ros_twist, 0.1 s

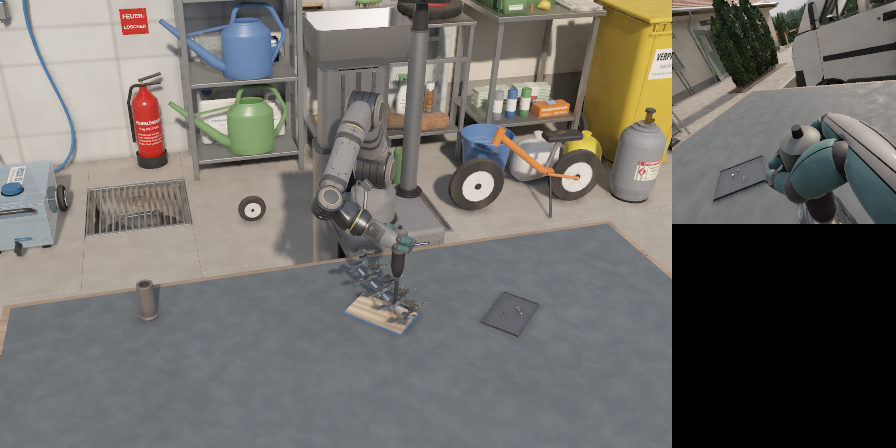R 481 -52 972, -18 85 -49, 98 16 -8, 0, tips 13 31 103, 17 43 104, 4 37 101. Base. Camera 1742 -602 1843, -82 24 -52, 27 96 1

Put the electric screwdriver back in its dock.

twist: {linear: {x: 0.001, y: 0.000, z: 0.041}, angular: {x: 0.00, y: 0.00, z: 0.00}}
gripper: {position: 0.000}
thumb: {thumb_x: 0.000, thumb_y: 0.000, thumb_z: 0.000}
index: {index_x: 0.000, index_y: 0.000, index_z: 0.000}
middle: {middle_x: 0.000, middle_y: 0.000, middle_z: 0.000}
cmd_vel: {linear: {x: 0.000, y: 0.000}, angular: {z: 0.00}}
